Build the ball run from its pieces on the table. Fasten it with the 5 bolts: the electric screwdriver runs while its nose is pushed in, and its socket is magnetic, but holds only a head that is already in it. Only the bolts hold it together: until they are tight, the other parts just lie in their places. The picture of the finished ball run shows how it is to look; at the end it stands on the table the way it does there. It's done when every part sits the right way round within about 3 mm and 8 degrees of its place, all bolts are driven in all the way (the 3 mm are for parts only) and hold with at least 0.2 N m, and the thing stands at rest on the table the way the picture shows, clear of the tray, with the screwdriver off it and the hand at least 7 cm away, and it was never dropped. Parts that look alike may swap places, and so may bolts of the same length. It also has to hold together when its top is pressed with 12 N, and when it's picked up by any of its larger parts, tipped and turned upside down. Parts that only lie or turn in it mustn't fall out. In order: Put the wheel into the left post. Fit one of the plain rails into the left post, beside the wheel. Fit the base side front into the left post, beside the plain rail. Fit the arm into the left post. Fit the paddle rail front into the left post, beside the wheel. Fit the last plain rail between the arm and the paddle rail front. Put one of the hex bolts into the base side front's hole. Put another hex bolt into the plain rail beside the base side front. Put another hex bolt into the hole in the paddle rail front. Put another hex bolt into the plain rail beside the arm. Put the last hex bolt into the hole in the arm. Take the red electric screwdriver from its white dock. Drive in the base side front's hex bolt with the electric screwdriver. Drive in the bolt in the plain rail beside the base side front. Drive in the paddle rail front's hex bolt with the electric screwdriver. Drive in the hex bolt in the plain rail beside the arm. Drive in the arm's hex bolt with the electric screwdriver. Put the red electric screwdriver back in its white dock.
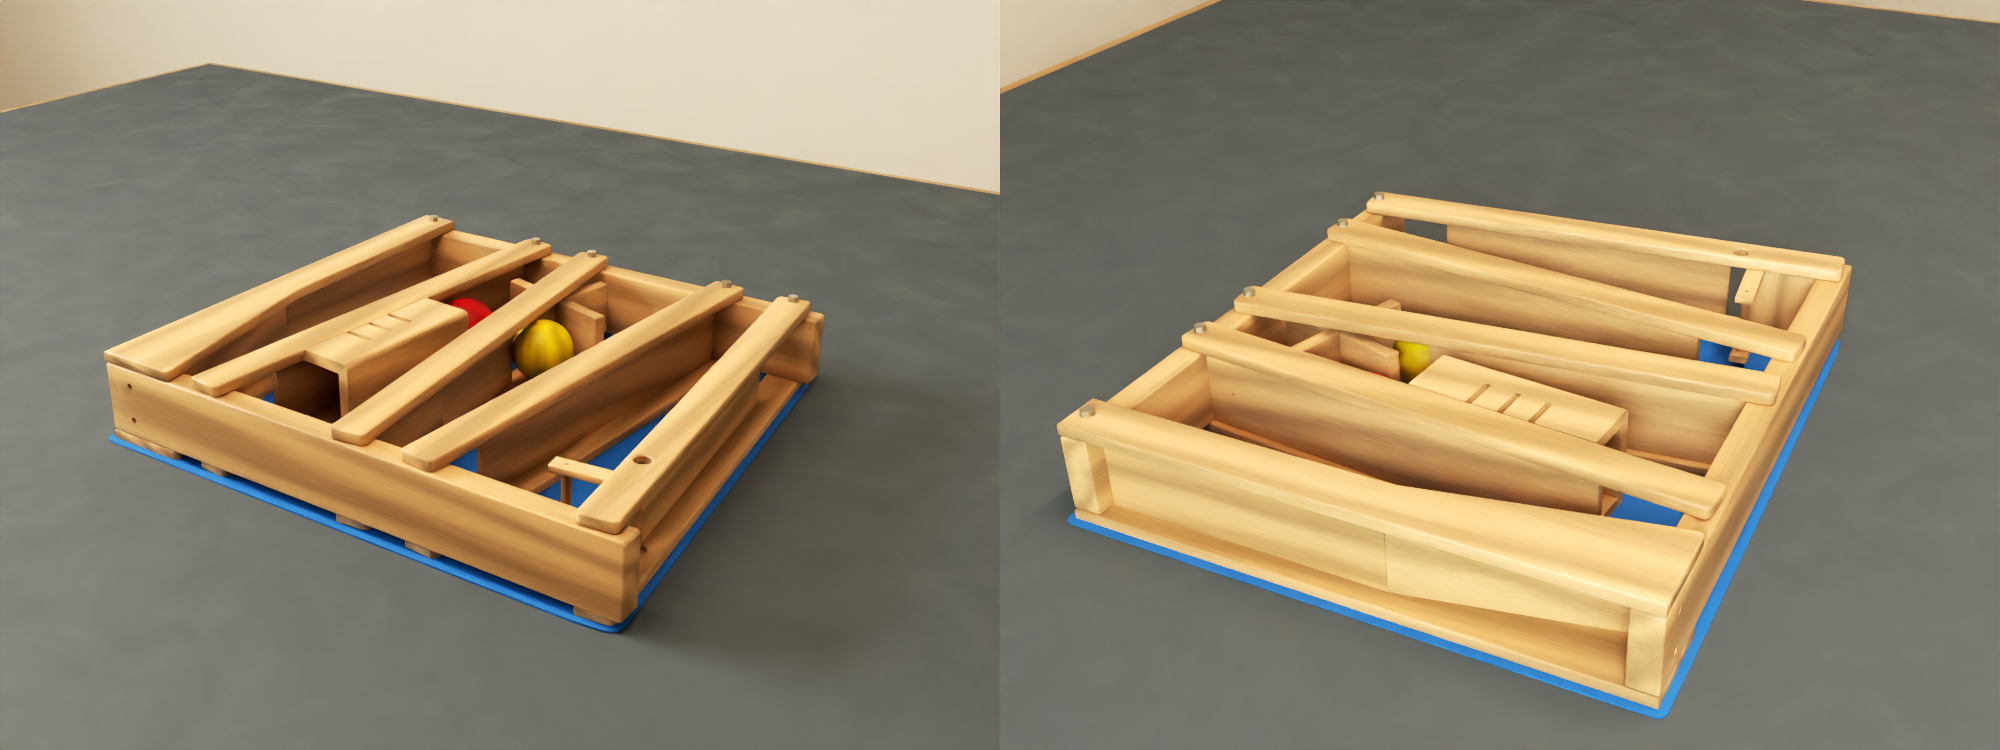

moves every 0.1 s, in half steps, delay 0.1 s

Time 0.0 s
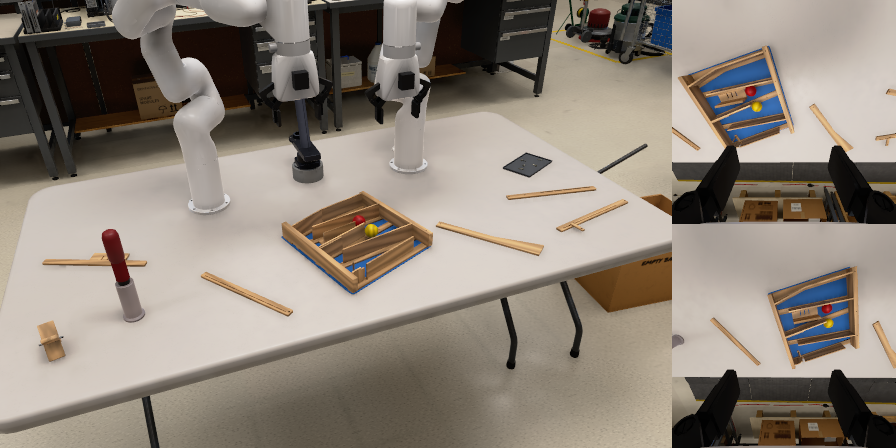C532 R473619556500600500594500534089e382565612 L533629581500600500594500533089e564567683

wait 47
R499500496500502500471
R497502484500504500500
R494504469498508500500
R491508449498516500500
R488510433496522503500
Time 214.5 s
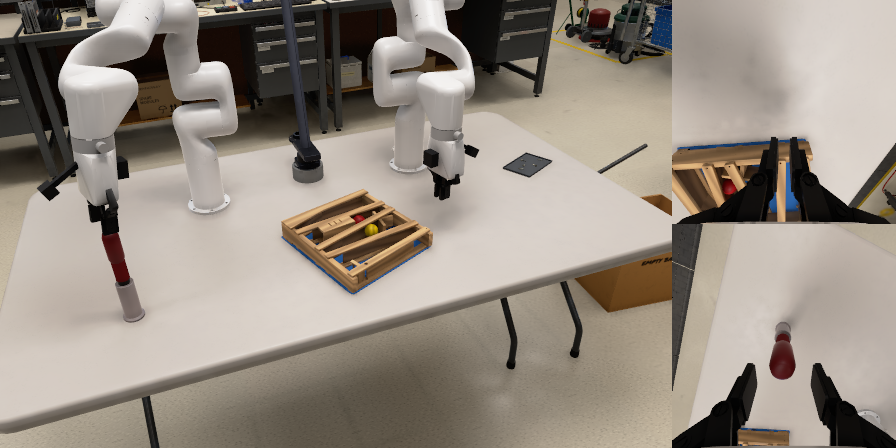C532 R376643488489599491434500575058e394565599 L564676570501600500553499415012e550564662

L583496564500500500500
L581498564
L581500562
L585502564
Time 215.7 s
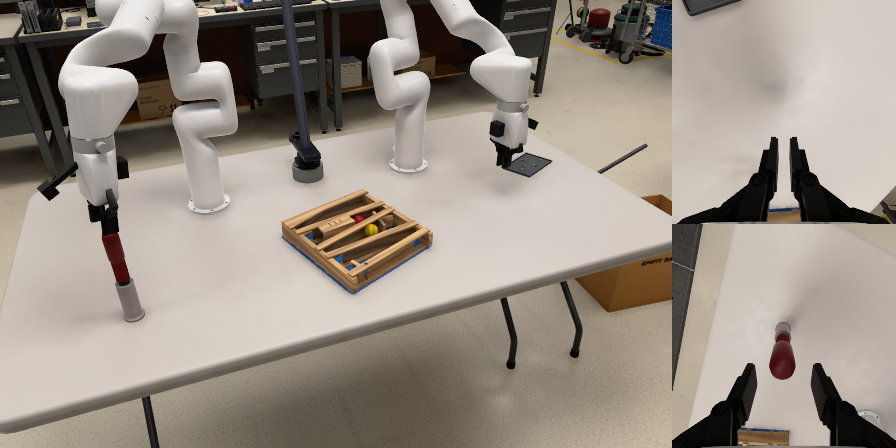C532 R376643488489599491434500575058e394565599 L614676614500600499552499415012e547565679

L564500584
L561502586
L556500585
L557498587
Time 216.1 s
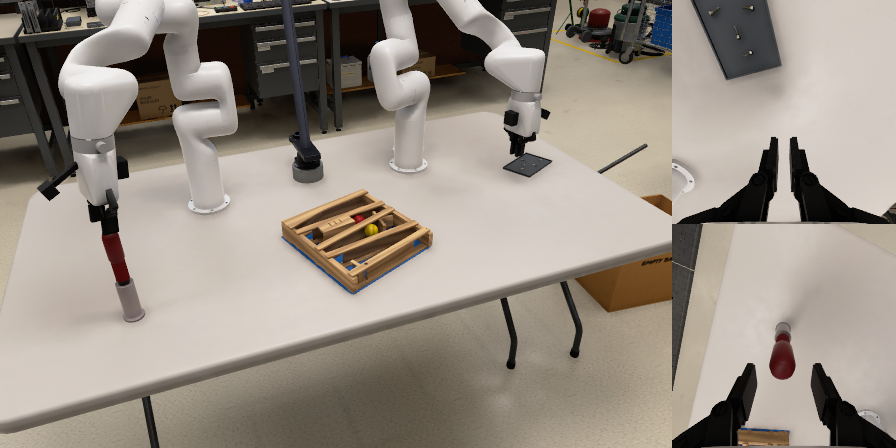C532 R376643488489599491434500575058e394565599 L628676632500600499552499415012e547565680

L556498583
L551502580
L546508573
L533516557500500502500
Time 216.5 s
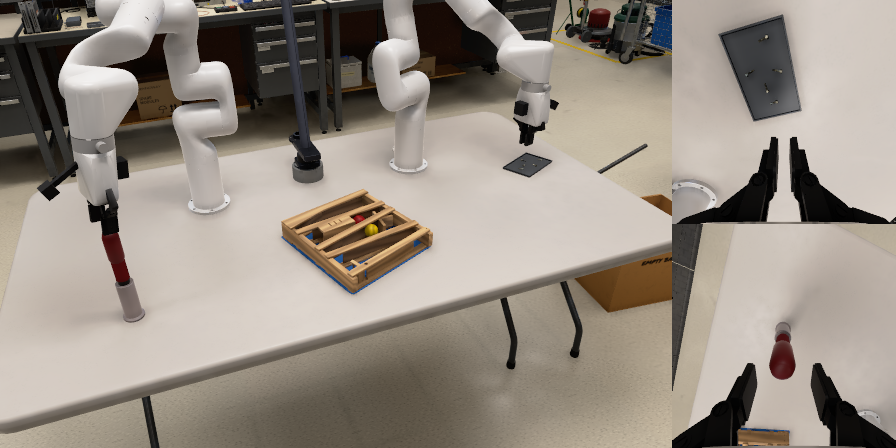C532 R376643488489599491434500575058e394565599 L640676650500600499552499415012e550565678

L521520539
L510520521502500500500
L504516509
hold
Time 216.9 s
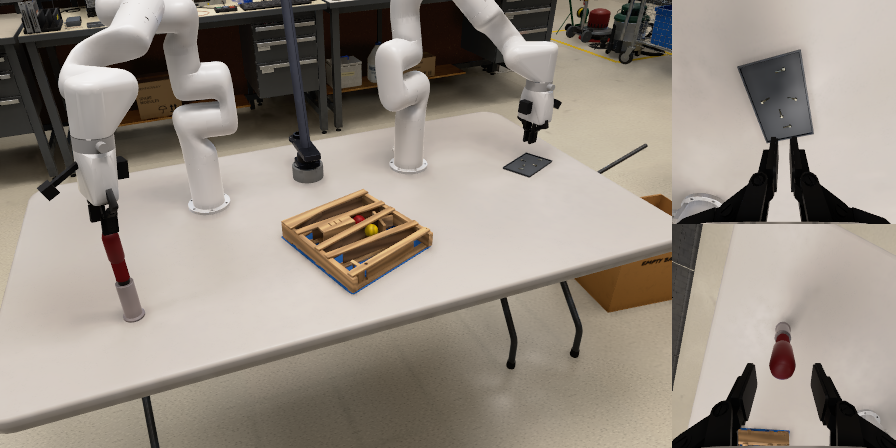C532 R376643488489599491434500575058e394565599 L645680659499600500553500415012e556564674

hold
L500500498
hold
hold
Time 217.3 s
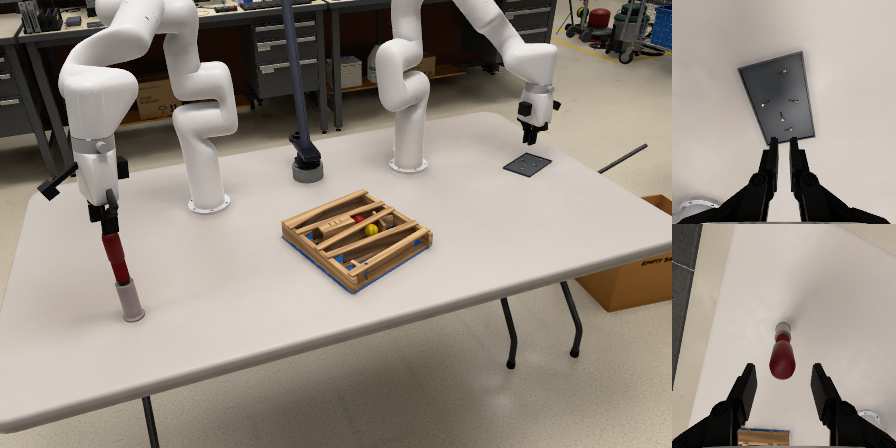C532 R376643488489599491434500575058e394565599 L645681659500600500552500415012e556564674

hold
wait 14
L500502498500508500500
L499506496500518500500
L498512490500536498500
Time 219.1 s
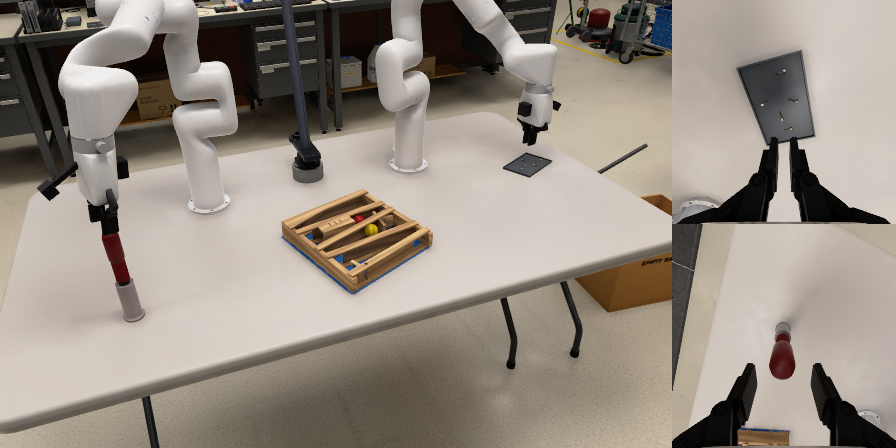C532 R376643488489599491434500575058e394565599 L645681659500600500551500414012e556564674

L499516486500556498500
L499522482500574498500
L497526482500586498500
L497528482499590496500
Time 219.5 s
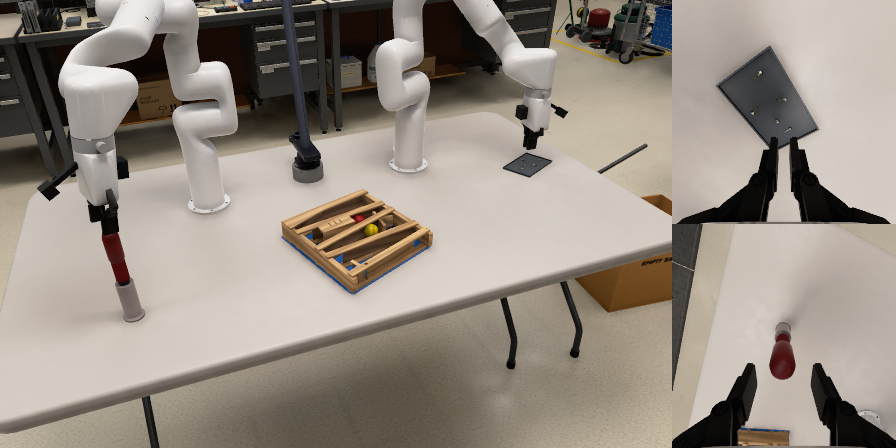C532 R376643488489599491434500575058e394565599 L645684656501600500516500401012e558564672

L498524480499590496500
L497520482500576498500
L495516485500560498500
L497512492500538498500
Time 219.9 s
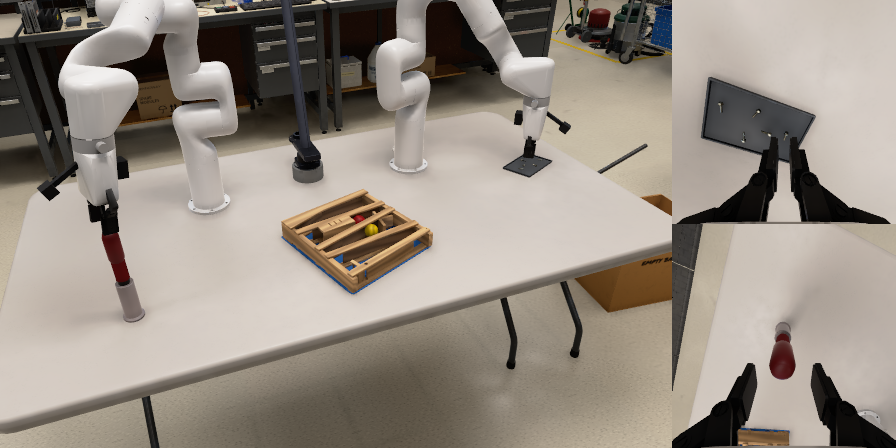C532 R376643488489599491434500575058e394565599 L644690652502600498455500411012e561565669

L497508494500520498500
hold
L500500498500502500500
hold
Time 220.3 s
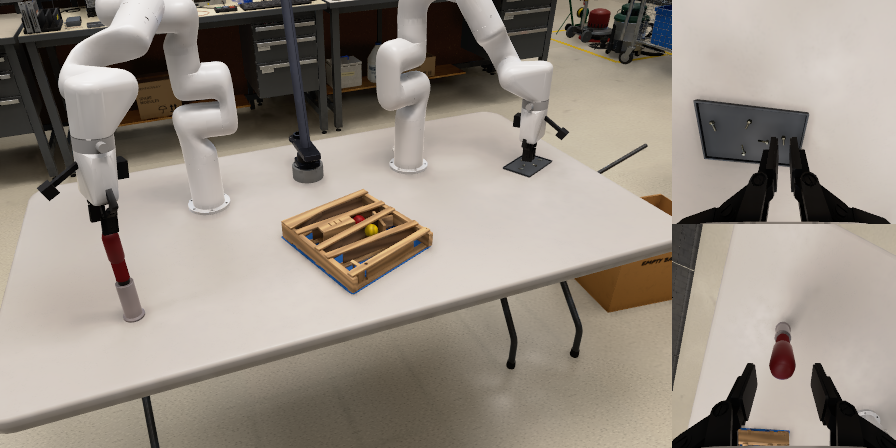C532 R376643488489599491434500575058e394565599 L643691651503600498439500421012e562565668

hold
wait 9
L500512500
L498524500
L498538500498498500500
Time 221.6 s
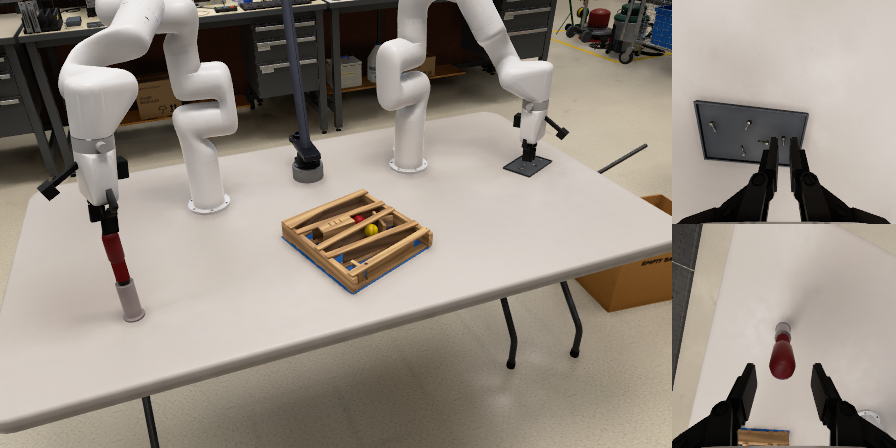C532 R376643488489599491434500575058e394565599 L644692651503600498439500421012e563565667

L500542500
L500538500
L500524502
L502512500
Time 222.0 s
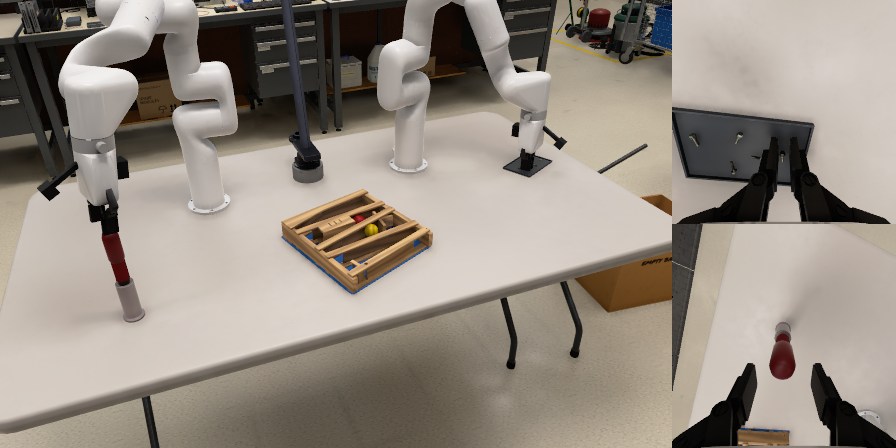C532 R376643488489599491434500575058e394565599 L643700651502600497439499420012e569567659

hold
L500504500
hold
hold
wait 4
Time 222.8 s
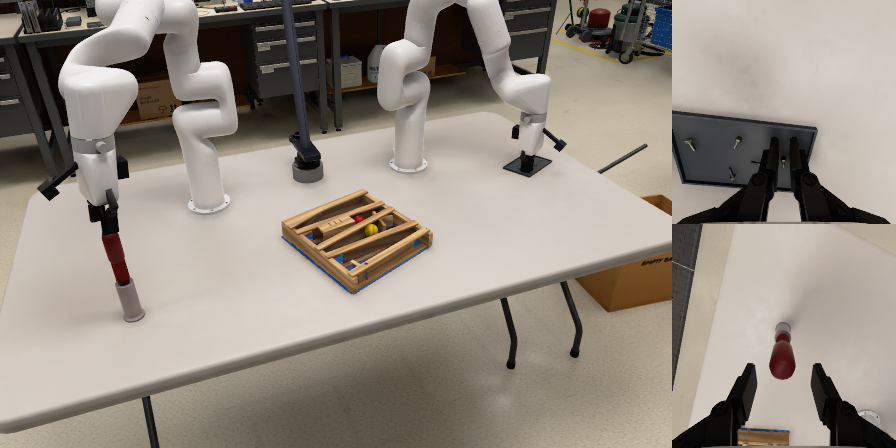C532 R376643488489599491434500575058e394565599 L643701651502600497440499420012e570567658

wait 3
L498502502500500500494
L498502502500500500494
L498502502500500500494
L498502500500500500491
hold
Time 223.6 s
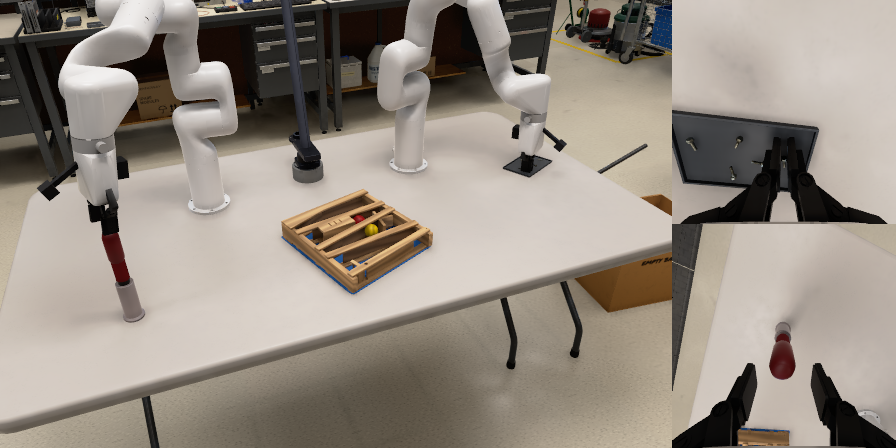C532 R376643488489599491434500575058e394565599 L644701651502600497440499420007e570567658

hold
L498500498
L498494498
L500484498
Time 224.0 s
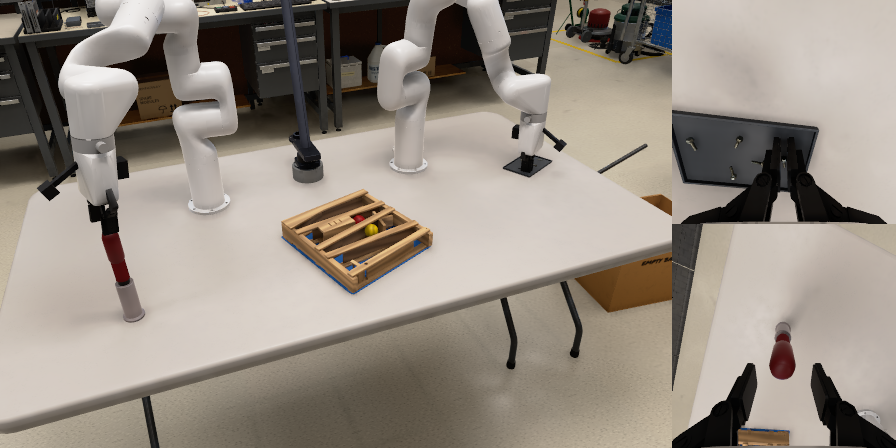C532 R376643488489599491434500575058e394565599 L643701651503600498439500420006e570567658

L502468500
L502458498
L502464500
L502474502
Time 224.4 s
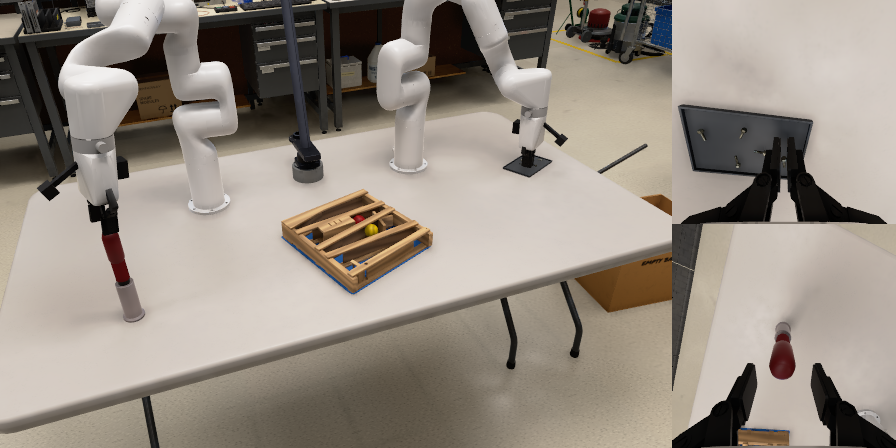C532 R376643488489599491434500575058e394565599 L643696651503600497440500420006e565565663

L501488504
hold
hold
hold
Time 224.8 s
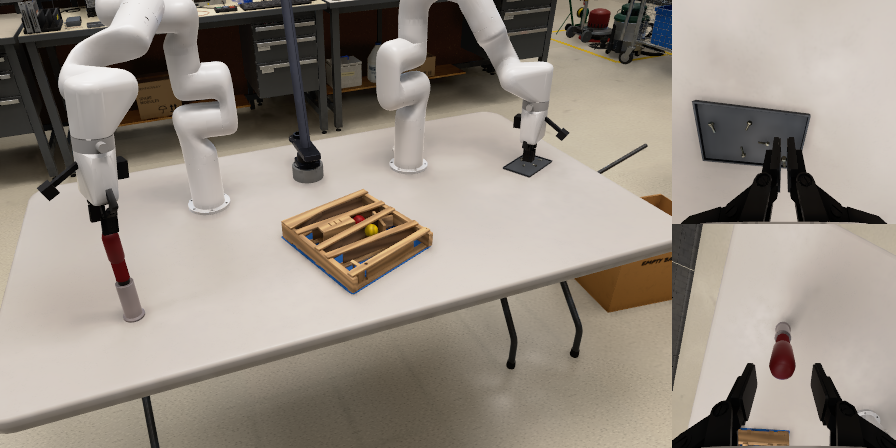C532 R376643488489599491434500575058e394565599 L644692652502600497440499420006e563565666

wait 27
L500494500
L500486500
L497474492500506500500
L490462481501514504500
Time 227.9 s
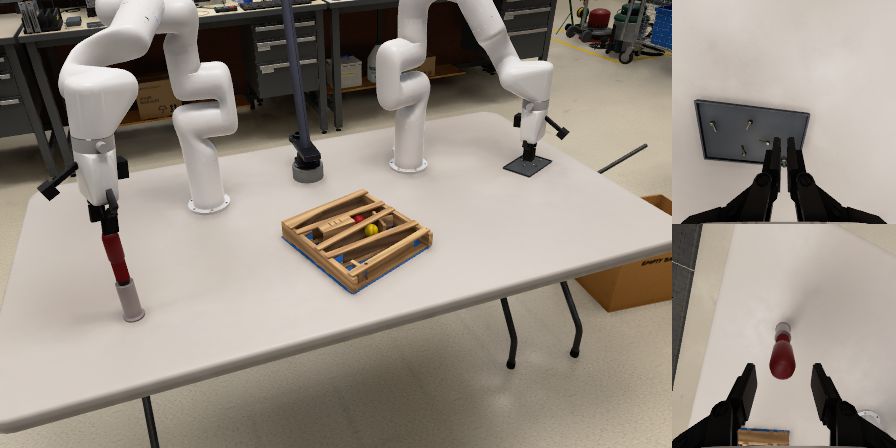C532 R376643488489599491434500575058e394565599 L644691651503600497439500420006e562565668

L483448464501526508500
L478436447502540512500
L470440434503552514500
L462450428501560516500
